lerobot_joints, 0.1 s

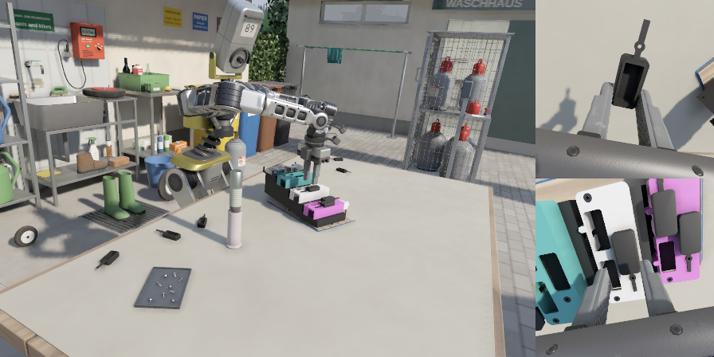R joints 104 28 -112 79 -72 76 -20, 517 -144 133, -2 5 -100, 92 -40 -4, 32. L joints 65 67 -65 115 -84 82 60, 388 228 118, -1 -33 -94, 24 -92 32, 25. Torso joints 347. Base. Camera 960 -1260 526, -46 83 -32, 86 50 7
{"right_j1.pos": 103.9, "right_j2.pos": 28.3, "right_j3.pos": -112.0, "right_j4.pos": 79.5, "right_j5.pos": -72.4, "right_j6.pos": 76.1, "right_j7.pos": -19.8, "right_grip.pos": 29, "left_j1.pos": 65.0, "left_j2.pos": 66.8, "left_j3.pos": -65.3, "left_j4.pos": 115.0, "left_j5.pos": -84.2, "left_j6.pos": 81.6, "left_j7.pos": 59.6, "left_grip.pos": 23, "t1.pos": 346.8, "forward.pos": 0.0, "left.pos": 0.0, "turn_left.pos": 0.0}

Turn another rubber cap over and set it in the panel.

{"right_j1.pos": 103.9, "right_j2.pos": 35.5, "right_j3.pos": -107.9, "right_j4.pos": 85.4, "right_j5.pos": -69.0, "right_j6.pos": 73.3, "right_j7.pos": -23.8, "right_grip.pos": 33, "left_j1.pos": 63.8, "left_j2.pos": 65.3, "left_j3.pos": -62.7, "left_j4.pos": 115.6, "left_j5.pos": -78.0, "left_j6.pos": 75.8, "left_j7.pos": 70.4, "left_grip.pos": 14, "t1.pos": 346.8, "forward.pos": -0.1, "left.pos": 0.0, "turn_left.pos": 0.0}
